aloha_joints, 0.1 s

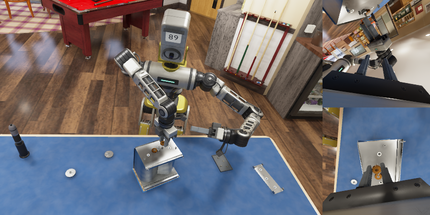R joints 129 -4 -130 79 -35 66 100, 437 43 982, -4 4 -100, 70 71 0, 25. L joints 51 63 -43 100 -22 64 -120, 426 162 1091, -2 -100 -1, 71 -2 70, 37. Torso joints 359. Base. Camera 1137 60 1759, -77 -6 -63, -16 98 11
[0.891, 1.108, -0.754, 1.738, -0.377, 1.125, -2.088, 0.33, 2.258, -0.071, -2.262, 1.379, -0.605, 1.154, 1.741, 0.23, 0.359, 0.000, 0.000, 0.000]

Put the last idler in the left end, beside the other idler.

[0.892, 1.109, -0.754, 1.739, -0.376, 1.125, -2.085, 0.33, 2.257, -0.090, -2.255, 1.390, -0.662, 1.140, 1.831, 0.00, 0.358, 0.000, 0.000, 0.000]
